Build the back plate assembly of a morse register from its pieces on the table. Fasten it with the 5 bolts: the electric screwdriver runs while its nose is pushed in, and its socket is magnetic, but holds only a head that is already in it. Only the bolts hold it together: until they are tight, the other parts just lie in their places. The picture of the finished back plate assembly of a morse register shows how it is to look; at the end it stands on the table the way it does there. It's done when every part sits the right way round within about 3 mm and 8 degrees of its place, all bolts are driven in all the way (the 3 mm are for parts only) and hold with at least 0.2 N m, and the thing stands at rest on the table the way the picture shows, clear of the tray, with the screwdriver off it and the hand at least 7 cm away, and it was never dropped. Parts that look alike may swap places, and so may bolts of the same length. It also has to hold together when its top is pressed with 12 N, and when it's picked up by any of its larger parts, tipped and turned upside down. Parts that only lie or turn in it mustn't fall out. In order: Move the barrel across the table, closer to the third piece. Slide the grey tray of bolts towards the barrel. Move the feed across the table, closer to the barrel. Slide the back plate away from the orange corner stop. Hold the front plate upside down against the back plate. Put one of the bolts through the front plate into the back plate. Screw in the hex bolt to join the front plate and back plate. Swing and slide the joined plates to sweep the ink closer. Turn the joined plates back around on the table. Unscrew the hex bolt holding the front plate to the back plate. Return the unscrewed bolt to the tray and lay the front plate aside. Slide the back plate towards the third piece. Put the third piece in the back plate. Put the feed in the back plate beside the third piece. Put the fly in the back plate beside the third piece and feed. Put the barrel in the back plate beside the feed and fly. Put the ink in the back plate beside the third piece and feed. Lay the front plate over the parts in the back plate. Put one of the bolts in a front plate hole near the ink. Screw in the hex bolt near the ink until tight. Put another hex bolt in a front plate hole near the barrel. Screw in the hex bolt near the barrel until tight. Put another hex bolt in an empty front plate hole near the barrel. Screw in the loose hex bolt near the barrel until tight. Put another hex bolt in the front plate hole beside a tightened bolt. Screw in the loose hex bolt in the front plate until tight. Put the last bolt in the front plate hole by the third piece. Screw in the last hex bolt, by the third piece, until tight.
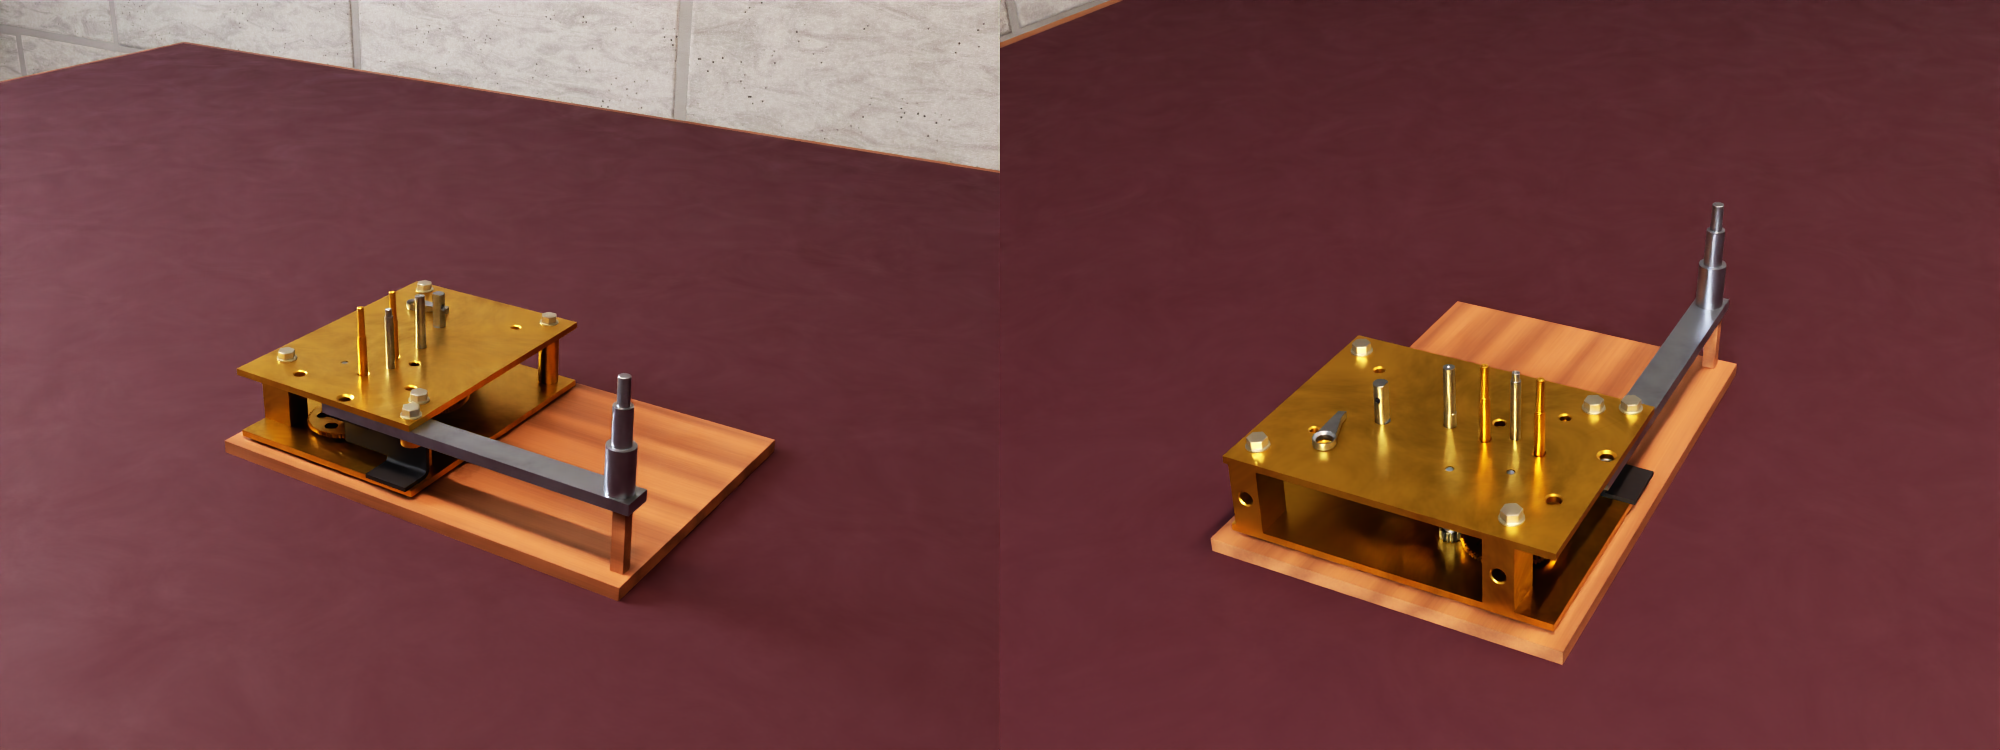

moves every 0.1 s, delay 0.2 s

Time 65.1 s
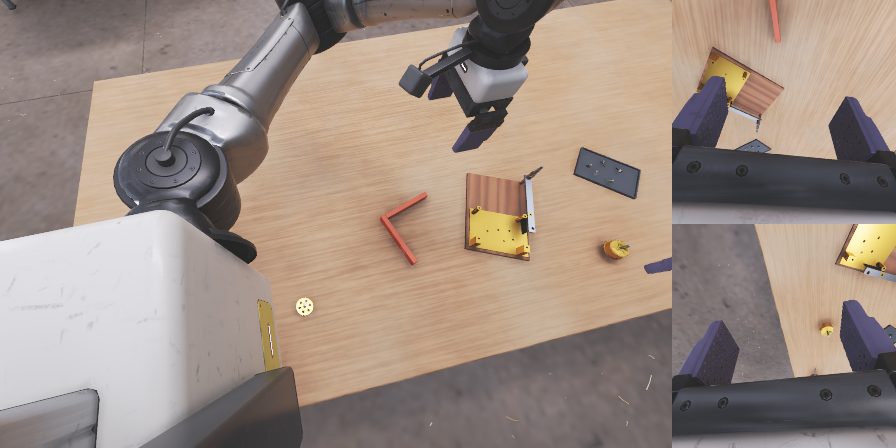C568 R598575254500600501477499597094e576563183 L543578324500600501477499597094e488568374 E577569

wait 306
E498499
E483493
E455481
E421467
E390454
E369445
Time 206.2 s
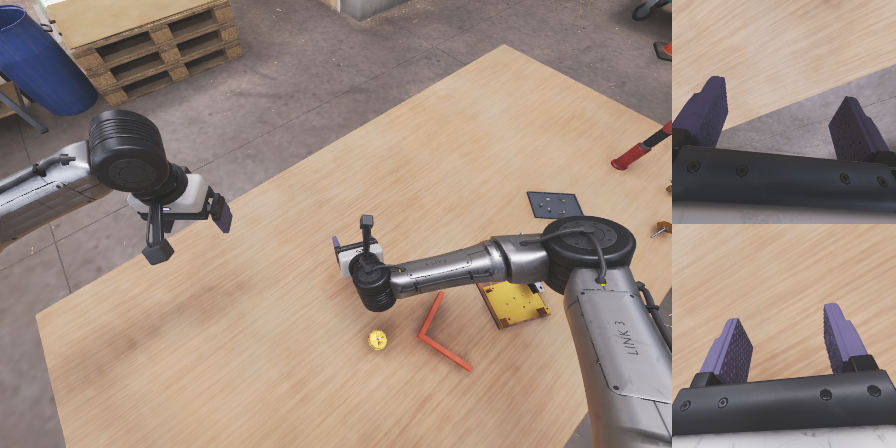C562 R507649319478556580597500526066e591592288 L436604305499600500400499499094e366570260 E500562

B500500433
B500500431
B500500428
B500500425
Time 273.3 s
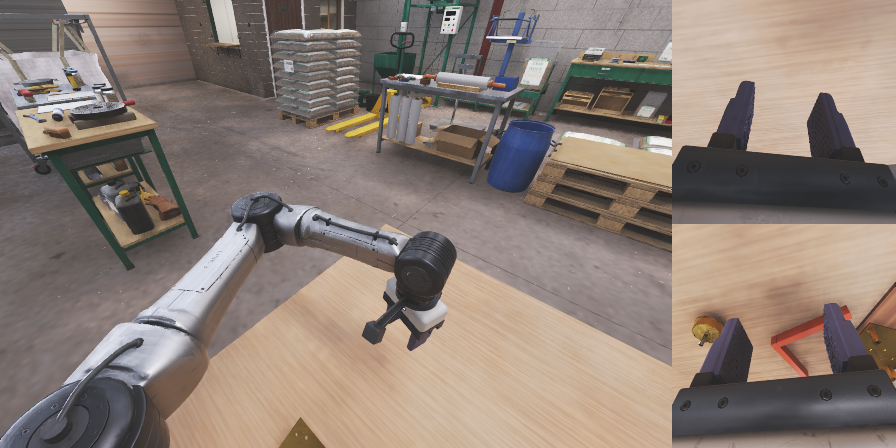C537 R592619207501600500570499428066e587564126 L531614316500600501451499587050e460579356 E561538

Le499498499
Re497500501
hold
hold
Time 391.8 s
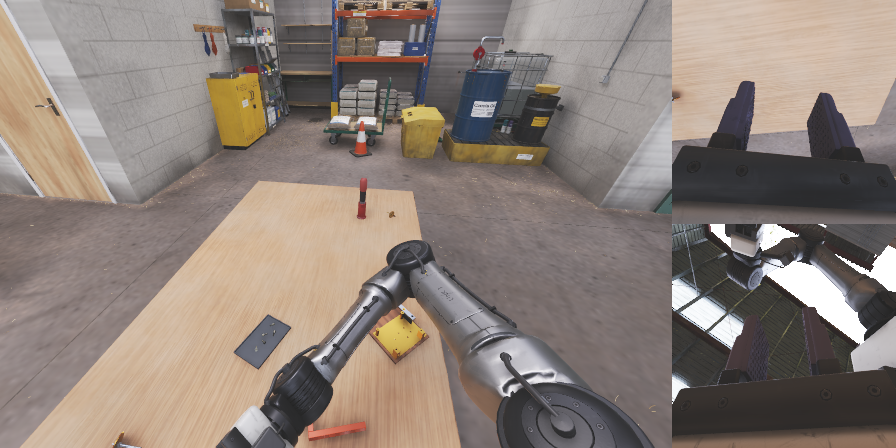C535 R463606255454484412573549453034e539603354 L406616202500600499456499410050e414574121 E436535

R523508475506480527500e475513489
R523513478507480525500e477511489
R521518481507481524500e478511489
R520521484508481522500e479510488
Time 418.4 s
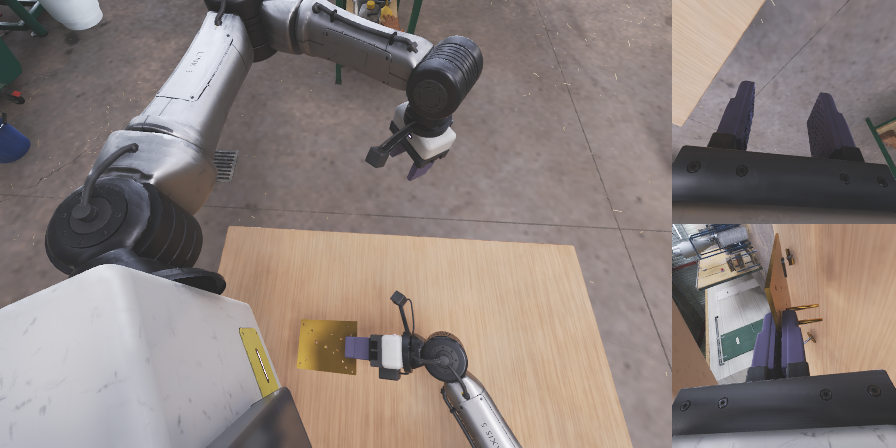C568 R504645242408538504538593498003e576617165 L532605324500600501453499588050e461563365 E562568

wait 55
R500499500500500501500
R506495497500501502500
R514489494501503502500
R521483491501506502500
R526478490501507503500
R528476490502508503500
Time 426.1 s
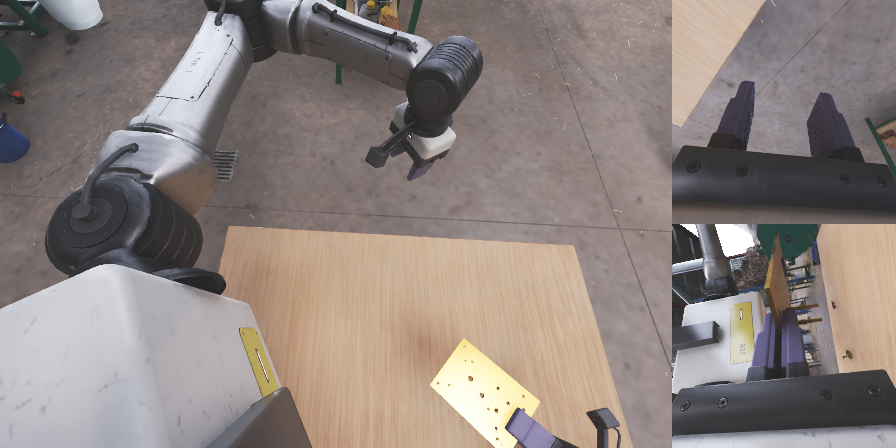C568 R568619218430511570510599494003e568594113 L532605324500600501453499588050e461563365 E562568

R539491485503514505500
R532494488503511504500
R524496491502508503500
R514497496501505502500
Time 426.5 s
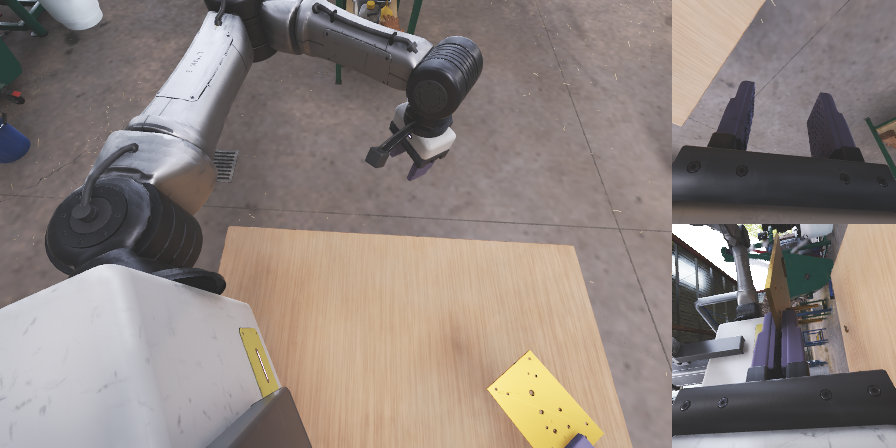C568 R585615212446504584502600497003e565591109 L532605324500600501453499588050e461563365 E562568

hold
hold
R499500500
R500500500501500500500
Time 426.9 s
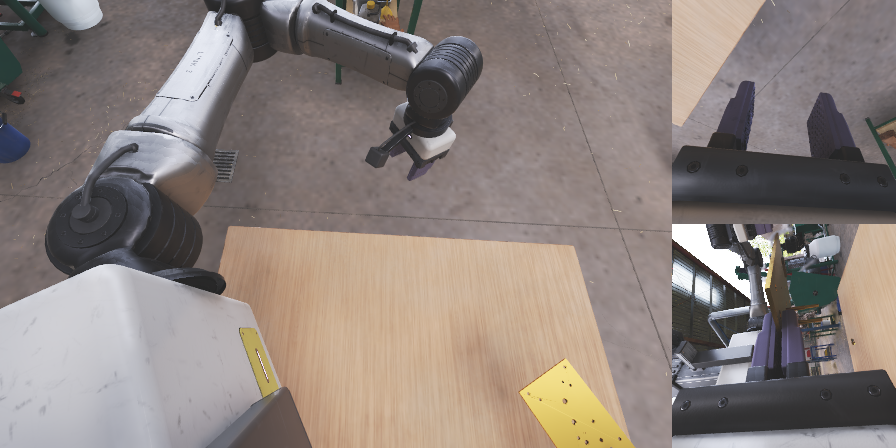C568 R592614209453501588500600499003e565590108 L532605324500600501453499588050e462563365 E562568

hold
hold
R500499500
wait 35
B500500498
B500500493
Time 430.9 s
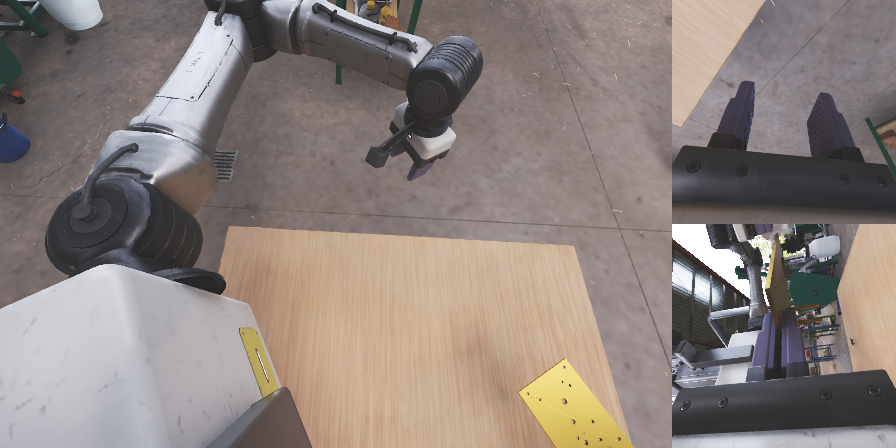C568 R592614209453501588500600499003e565590108 L532605324500600501453499588050e462563365 E562568

B500500486
R500499500501500500500 B500500479
B500500473
B500500467
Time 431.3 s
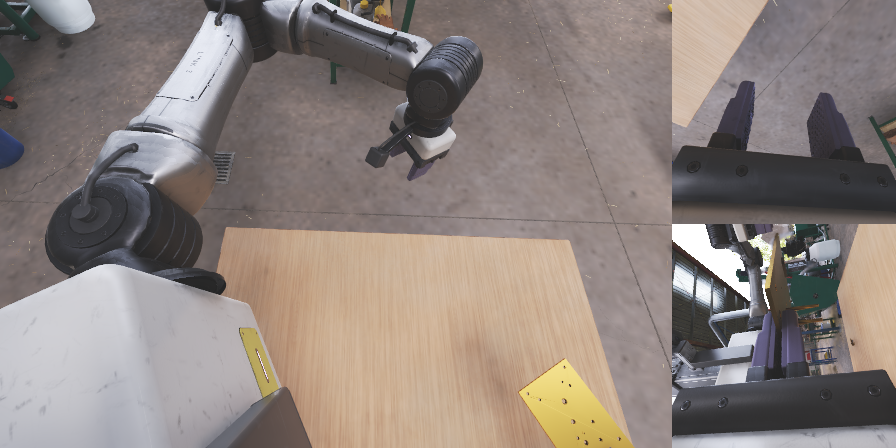C568 R592614209453501588500600499003e565590108 L532605324500600501453499588050e460563365 E562568

B500500461
B500500454
B500500449
B500500444
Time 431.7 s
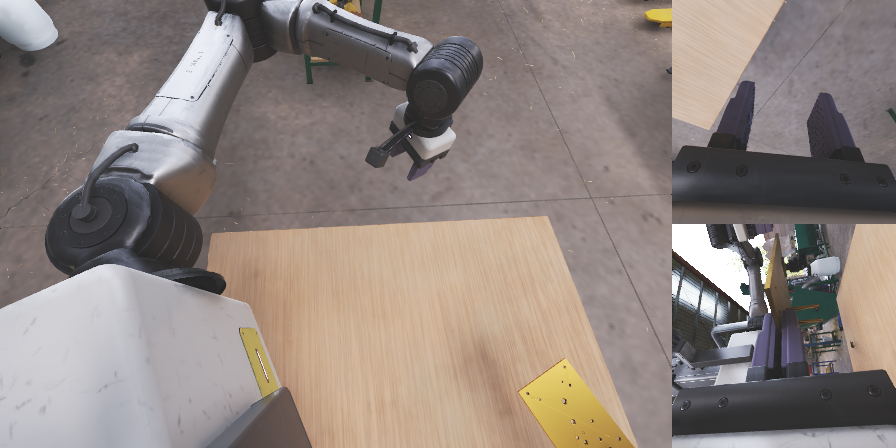C568 R592614209453501588500600499003e566590109 L532605324500600501453499588050e459563365 E562568

B500500439
B500500434
B500500430
B500500426
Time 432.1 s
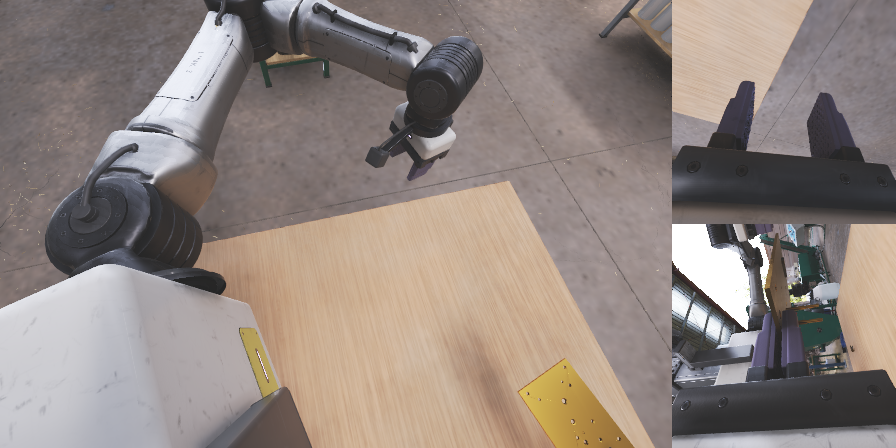C568 R592614209453501588500600499003e567590110 L532605324499600501453499588050e458563365 E562568

B500500423
B500500420
B500500418
B500500416
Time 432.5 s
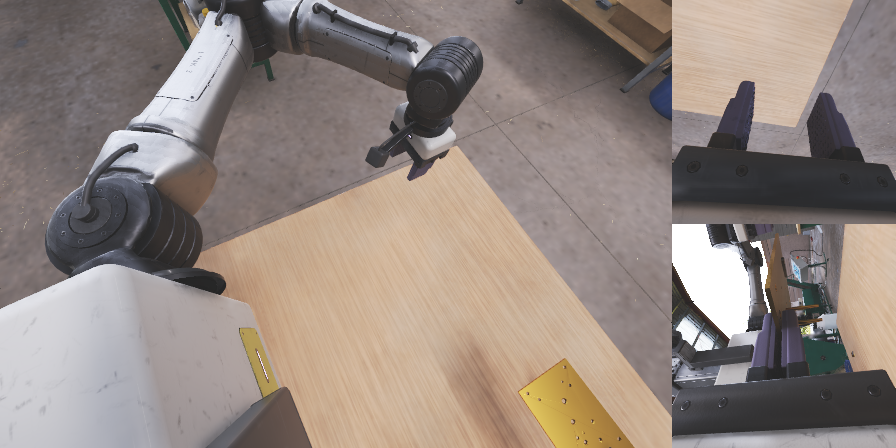C568 R592614209453501588500600499003e568590111 L532605324499600501453499588050e457563365 E562568

B500500415
B500500414
B500500414
B500500414
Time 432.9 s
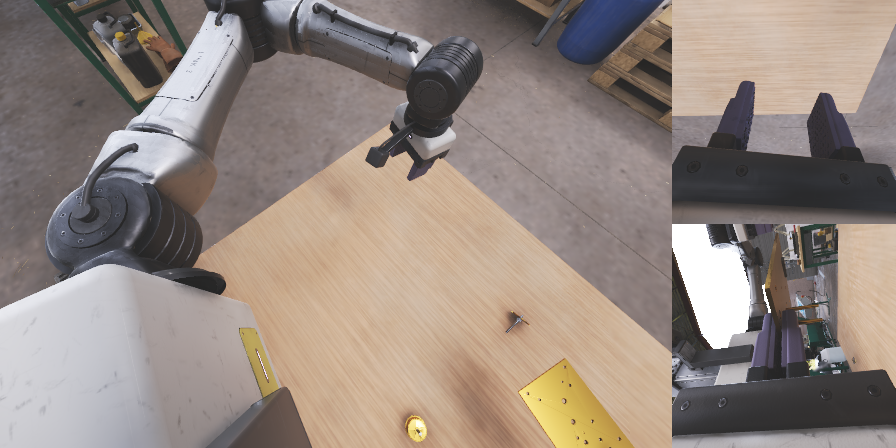C568 R592614209453501588500600499003e568590111 L532605324499600501453499588050e457563365 E562568

B500500415
B500500416
B500500418
B500500421
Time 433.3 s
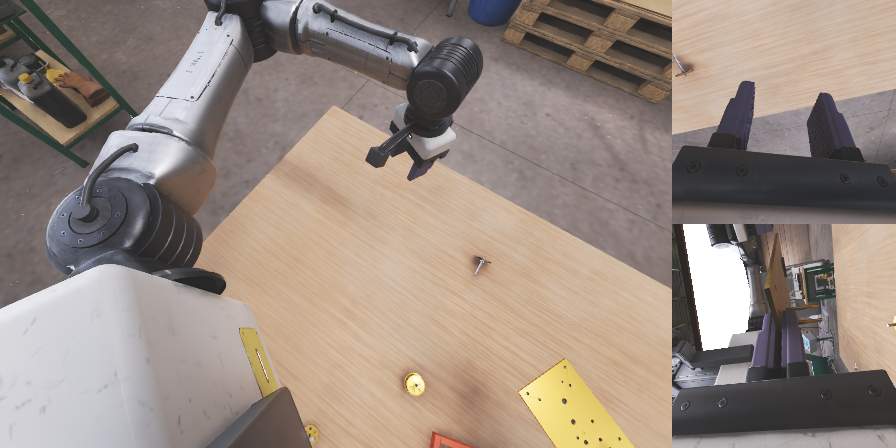C568 R592614209453501588500600499003e568590111 L532605324499600501453499588050e457563365 E562568

B500500424
B500500426
R500499500500499501500 B500500430
B500500434
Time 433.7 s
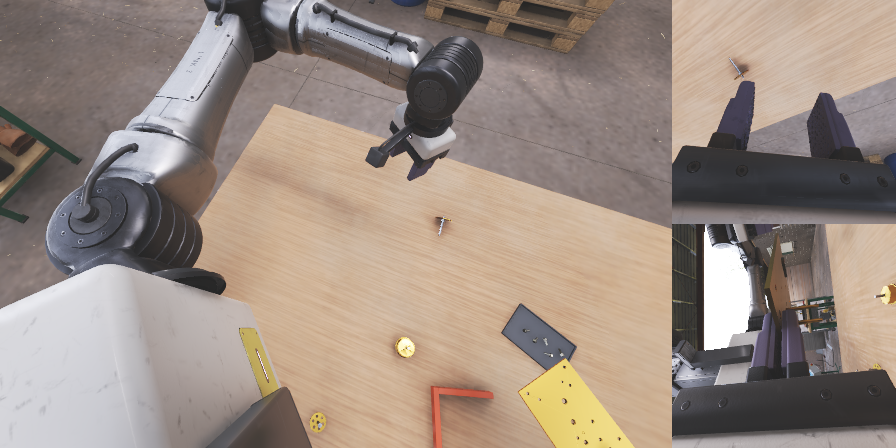C568 R592614209453501588500600499003e567590110 L532605324499600501453499588050e457563365 E562568

B500500439
B500500444
B500500450
B500500455
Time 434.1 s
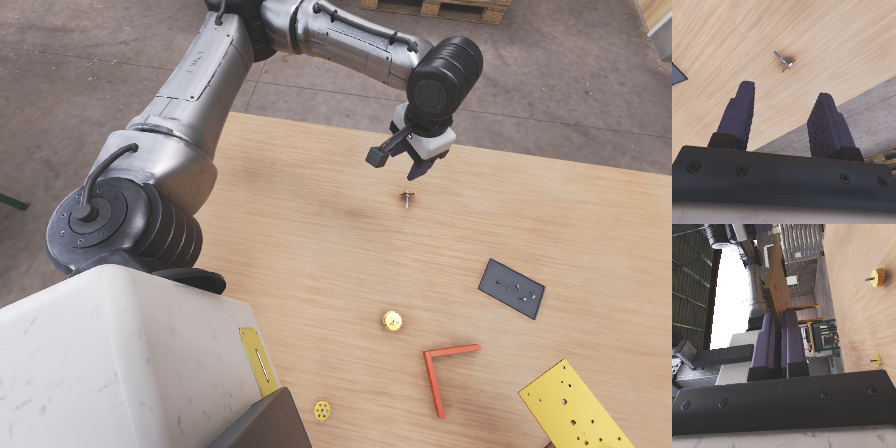C568 R592614209452501588500600498003e567590110 L532605324499600501453499588050e458563365 E562568

B500500461
B500500467
R500500500501500500500 B500500473
B500500479
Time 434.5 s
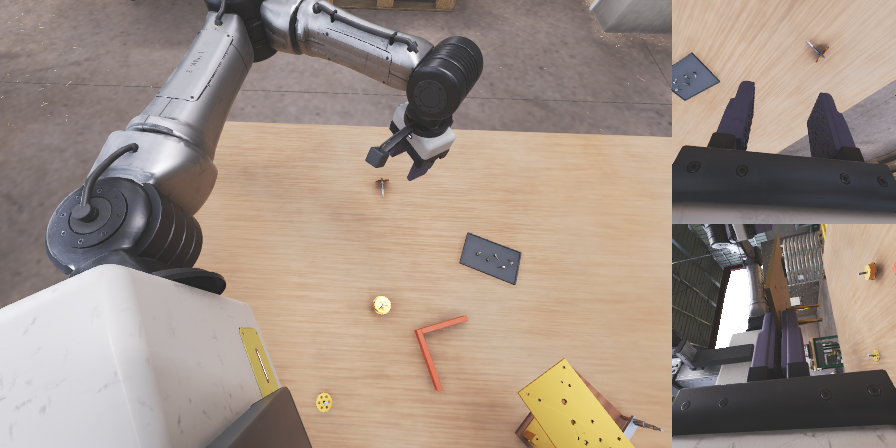C568 R592614209452501588500600499003e566590109 L532605324499600501453499588050e460563365 E562568

B500500486
B500500493
hold
R500499501
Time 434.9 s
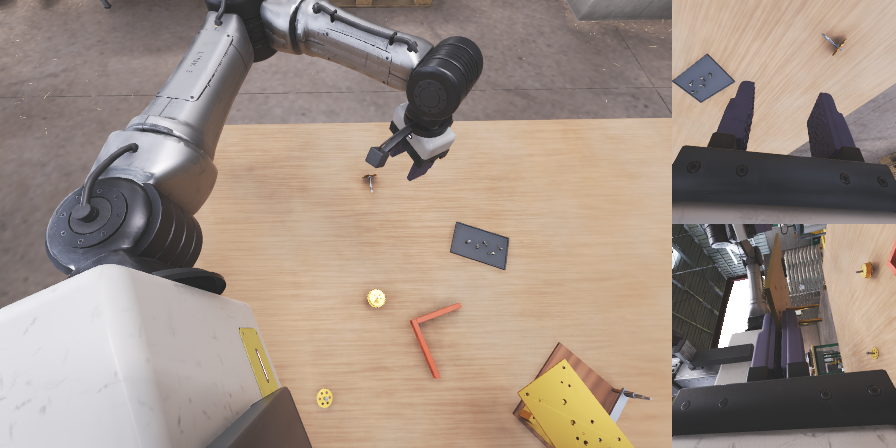C568 R592614209452501588500600499003e565590108 L532605324499600501453499588050e461563365 E562568

hold
hold
hold
hold
hold
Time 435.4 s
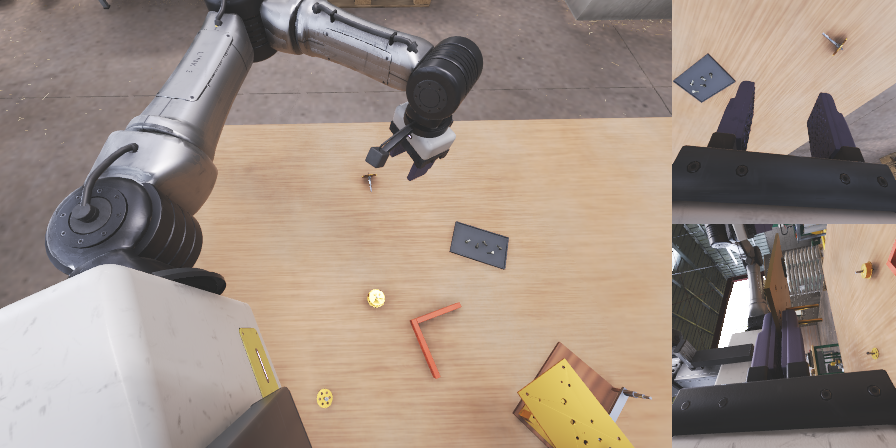C568 R592614209452501588500600499003e565590108 L532605324500600501453499588050e462563365 E562568

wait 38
L502501500500499501482
L506505498498495502500
L511510496496489504500
L519515495494483507500
L525519493492479510500
L528522491491476511500
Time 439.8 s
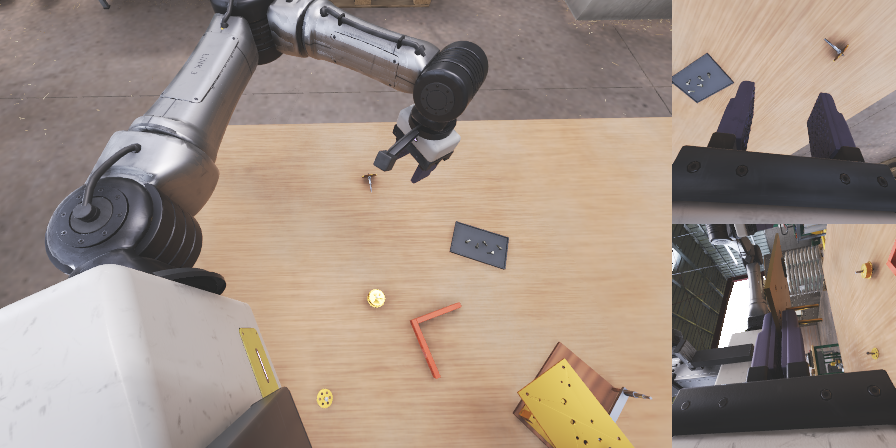C568 R592614209452501588500600499003e565590108 L535607323496600497446500584050e465564365 E562568

L529522490491475510500
L529522490490475509500
L530522489489475508500
L532522489488475507500
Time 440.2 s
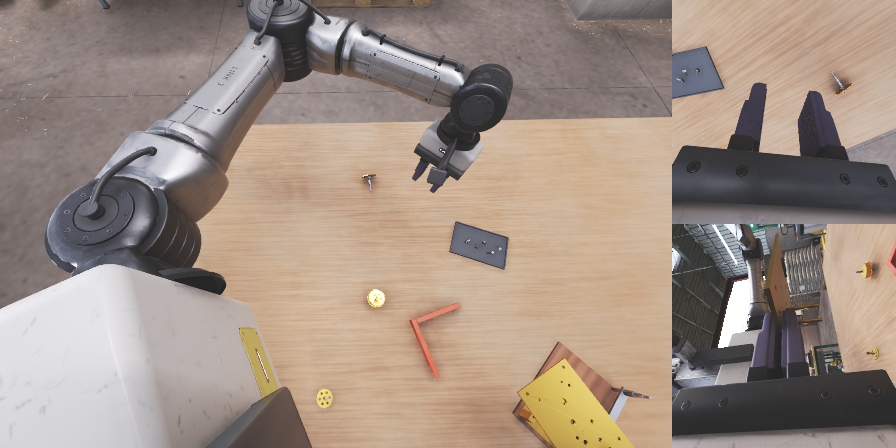C568 R592614209452501588500600499003e565590108 L546616320484597481421499561032e477569361 E562568

L533522488487474506500e519517488
L533522488486474504500
L533522489486475503500
L533522490486475502500
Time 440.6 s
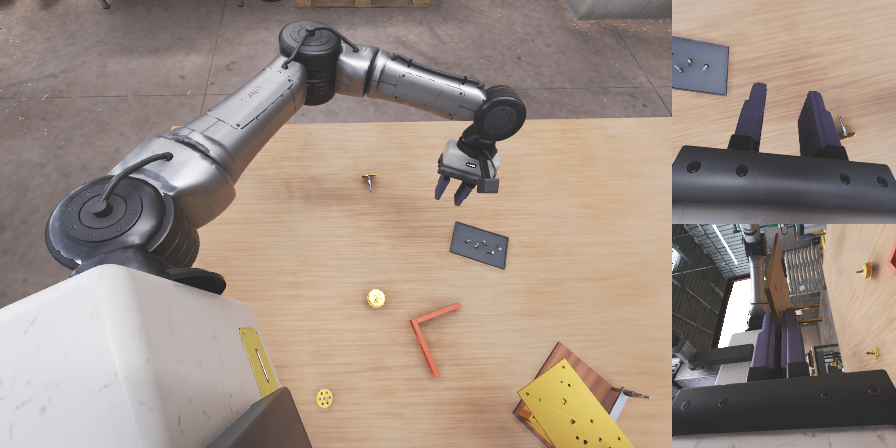C568 R592614209452501588500600499003e565590108 L560625315485590458404497528032e487577355 E562568

L534520490486474501500
L534520490486474499500
L534521491486474496500
L534521492486474495500
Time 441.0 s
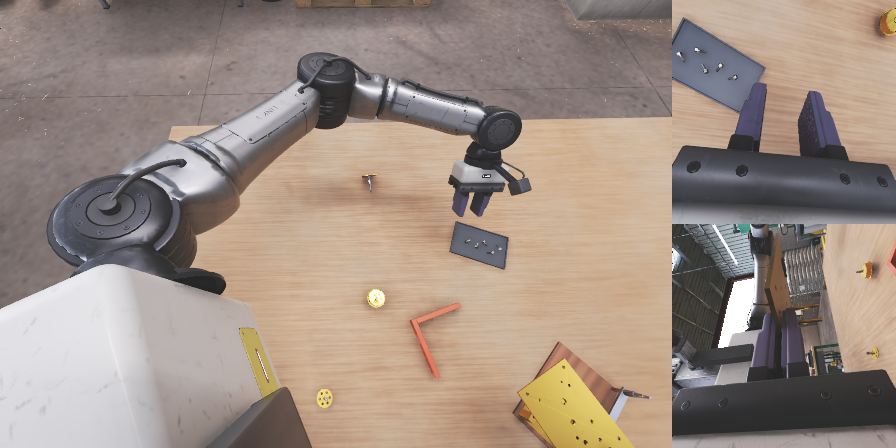C568 R592614209452501588500600499003e565590108 L574634311501578438401494491032e493587350 E562568

L534521492486474495500e500525489
L534521493487475494500
L532523494489479495500
L526527495493486496500
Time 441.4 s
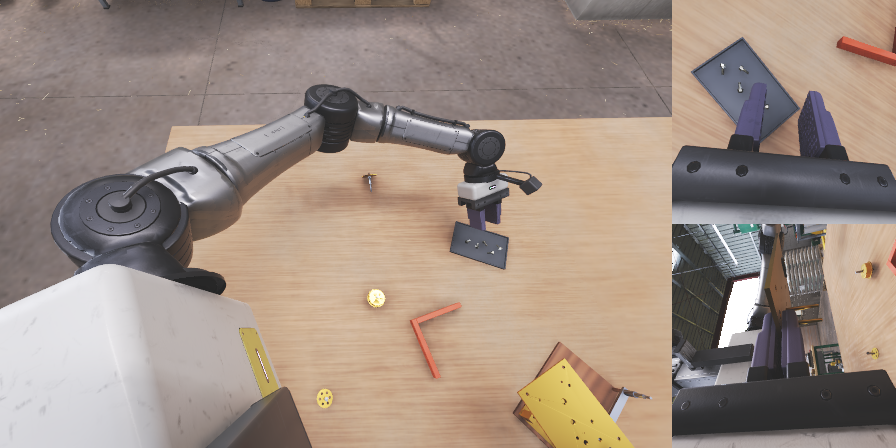C568 R592614209452501588500600499003e565590108 L589643307530563429410493456032e494598345 E562568

L521528495497493498500
L516523497499497499500
L511516498
L505508500
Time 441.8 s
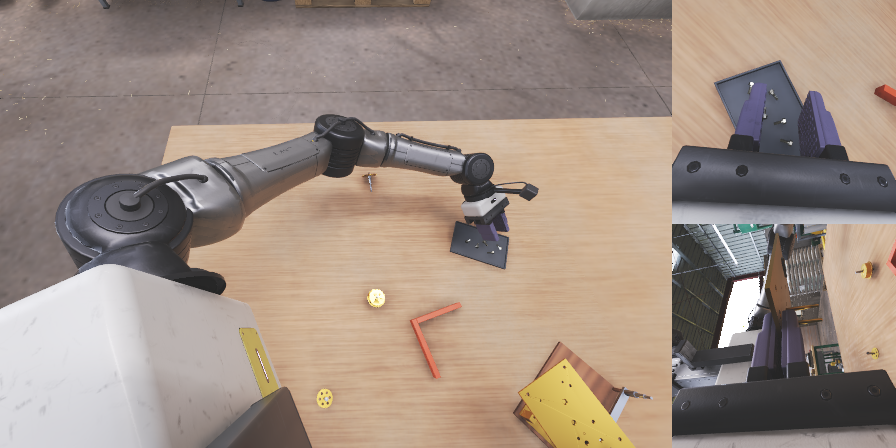C568 R592614209452501588500600499003e565590108 L600654305548553430422490439032e498608336 E562568

hold
hold
hold
hold
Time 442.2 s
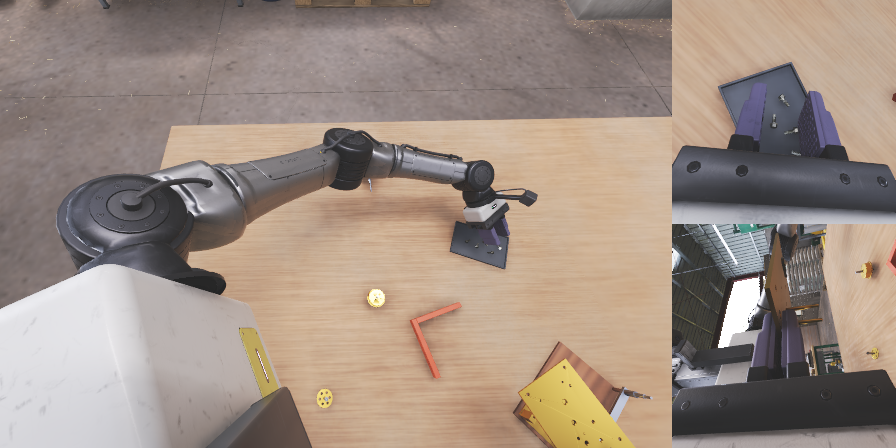C568 R592614209452501588500600499003e565590108 L603658305549553431422491438032e502610331 E562568

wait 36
L500501500500500500482
L501507500500499499500
L501513500500498499500
L500515500500498500500
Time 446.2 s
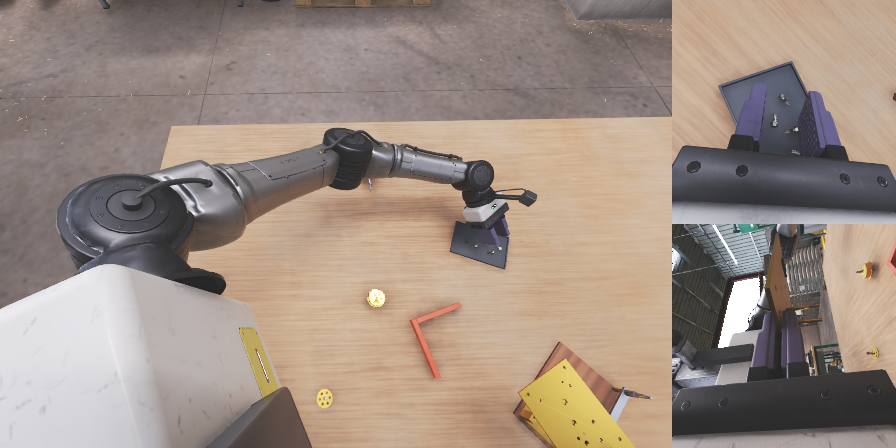C568 R592614209452501588500600499003e565590108 L603659305549553431422491438032e502610331 E562568

L500512500
L500510500500499500500
L500508500
L500505501
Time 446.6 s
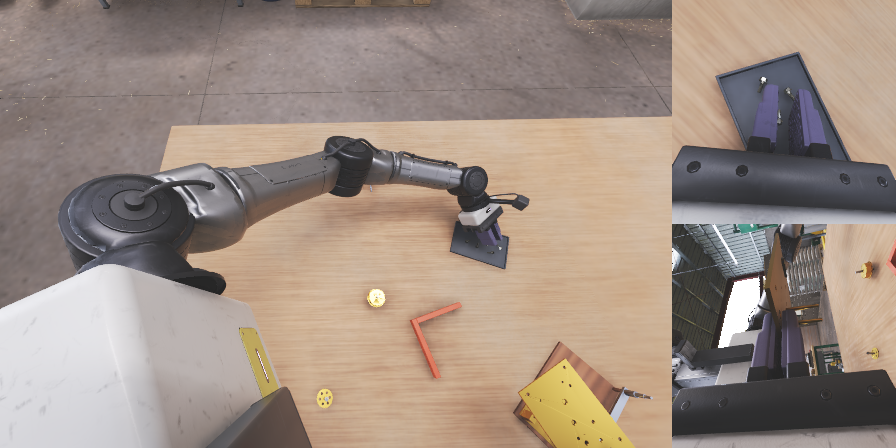C568 R592614209452501588500600499003e565590108 L603665305551553432423491436014e502612329 E562568

hold
hold
hold
L500500500
hold
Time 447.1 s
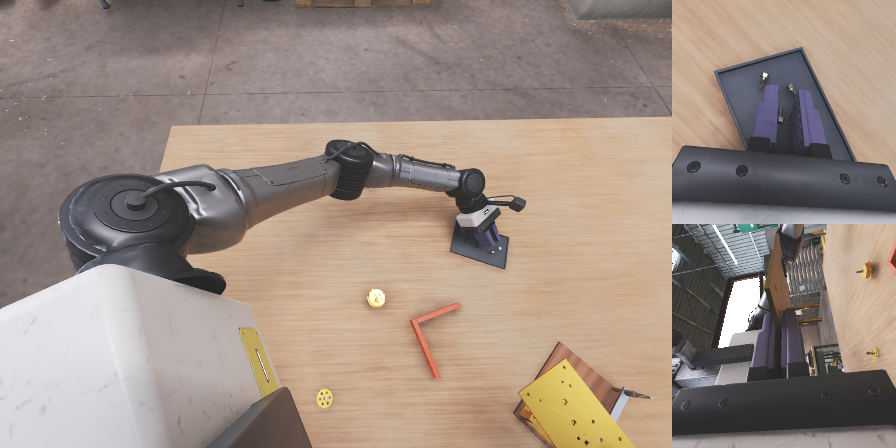C568 R592614209452501588500600499003e565590108 L603666305551552432424491436014e502614327 E562568

hold
L500502500
L500503500
L500503500
L500503500
L500503500
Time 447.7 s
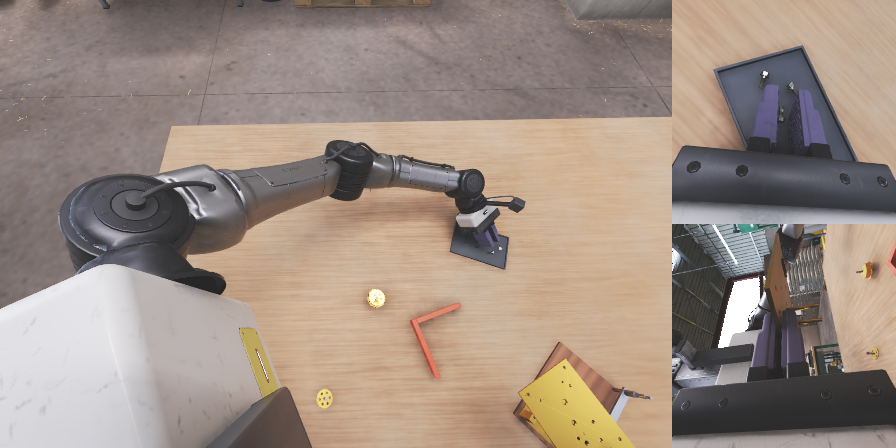C568 R592614209452501588500600499003e565590108 L603667305551553432424491436014e502614327 E562568

L500504499
L499500499
hold
hold
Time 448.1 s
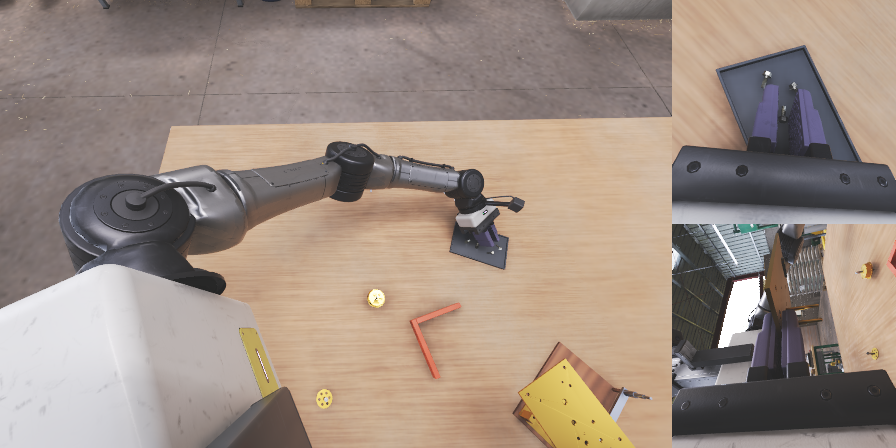C568 R592614209452501588500600499003e565590107 L603667305552552432424492436014e503614326 E562568

hold
L501500500
hold
hold
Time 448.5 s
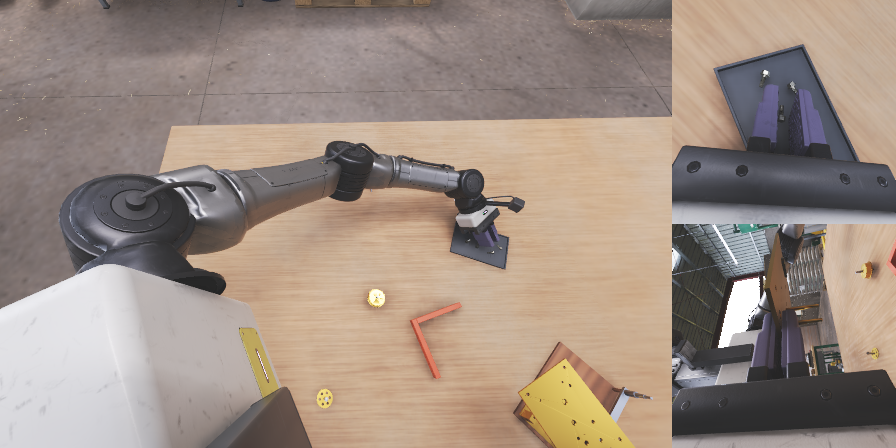C568 R592614209452501588500600499003e565590108 L603667305551552432424491436014e502614327 E562568

hold
L500500500500500500486
hold
hold
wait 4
